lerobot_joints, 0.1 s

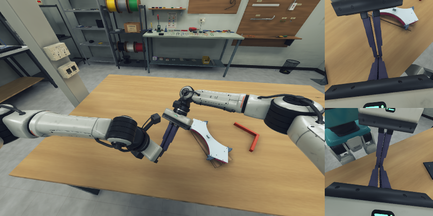R joints 79 21 -98 71 -49 83 -93, 380 -7 94, -60 42 -68, 66 74 -13, 6. L joints 78 34 -95 128 -119 69 57, 356 13 89, 19 -33 -92, -66 -74 13, 2. Torso joints 343. Base. Head 0 44. Camera 152 0 556, 72 0 -69, 0 -100 0
{"right_j1.pos": 78.9, "right_j2.pos": 20.6, "right_j3.pos": -98.0, "right_j4.pos": 71.0, "right_j5.pos": -48.5, "right_j6.pos": 82.6, "right_j7.pos": -93.2, "right_grip.pos": 5, "left_j1.pos": 77.5, "left_j2.pos": 34.0, "left_j3.pos": -94.7, "left_j4.pos": 127.8, "left_j5.pos": -118.6, "left_j6.pos": 69.0, "left_j7.pos": 57.2, "left_grip.pos": 1, "t1.pos": 343.0, "forward.pos": 0.0, "left.pos": 0.0, "turn_left.pos": 0.0, "pan.pos": -0.1, "tilt.pos": 43.9}

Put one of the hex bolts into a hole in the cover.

{"right_j1.pos": 78.9, "right_j2.pos": 20.5, "right_j3.pos": -98.0, "right_j4.pos": 70.9, "right_j5.pos": -48.4, "right_j6.pos": 82.7, "right_j7.pos": -93.2, "right_grip.pos": 0, "left_j1.pos": 77.5, "left_j2.pos": 34.0, "left_j3.pos": -94.7, "left_j4.pos": 127.8, "left_j5.pos": -118.6, "left_j6.pos": 69.0, "left_j7.pos": 57.2, "left_grip.pos": 13, "t1.pos": 343.0, "forward.pos": 0.0, "left.pos": 0.0, "turn_left.pos": 0.0, "pan.pos": -0.1, "tilt.pos": 43.9}
